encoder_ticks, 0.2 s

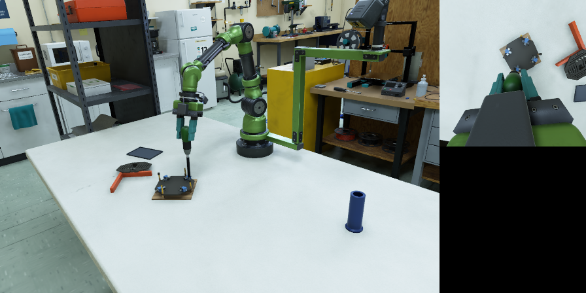R joints 11 5 20 111 -15 56 -34, 402 65 204, 27 8 -96, 46 -89 6, 36. Camera 946 965 590, -56 -73 -38, -77 63 -6
2174,2109,2278,3307,1880,2687,1661,36

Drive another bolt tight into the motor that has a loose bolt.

2174,2109,2278,3308,1881,2685,1660,0
